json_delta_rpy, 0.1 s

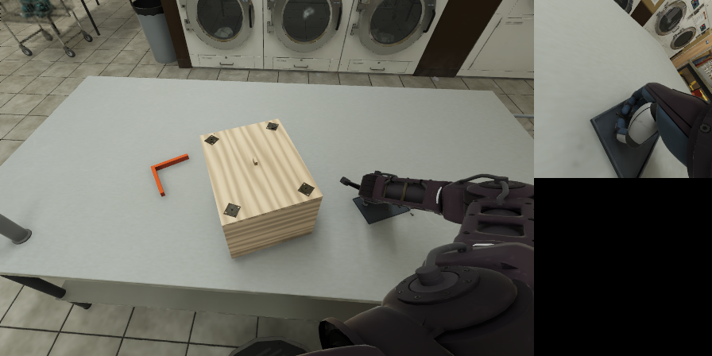R 380 -524 1, 0 -1 -100, 33 -94 0, 2, tips 15 28 91, 15 50 92, 5 36 62, -8 34 55, -18 33 50. Base. Head -26 51. Camera 118 -36 683, 56 -27 -78, -44 -90 0

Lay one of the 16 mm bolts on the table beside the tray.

{"arm": {"position": {"x": 0.1, "y": -0.5, "z": -0.2}, "rotation": {"roll": 0.5, "pitch": -0.2, "yaw": -0.5}, "grip": 0.00, "thumb": {"thumb_x": 0.0, "thumb_y": 4.6, "thumb_z": -0.2}, "index": {"index_x": 0.1, "index_y": -5.2, "index_z": -0.2}}}
